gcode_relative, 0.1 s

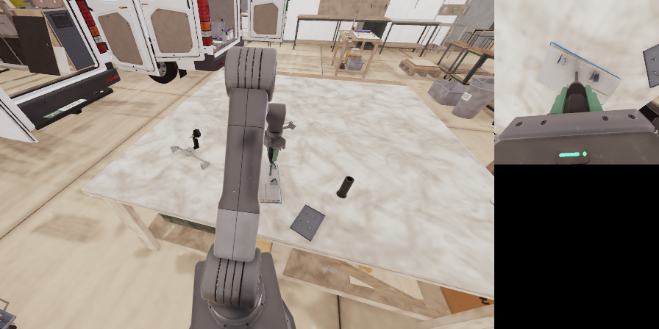R 573 -219 154, 0 -1 -100, -93 -37 1, 32. Base. Camera -86 -12 736, 73 -10 -68, -13 -99 0

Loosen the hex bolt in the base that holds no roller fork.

G91 G1 X0.0 Y0.0 Z0.0 A0.0 B0.0 C0.0 S0.0
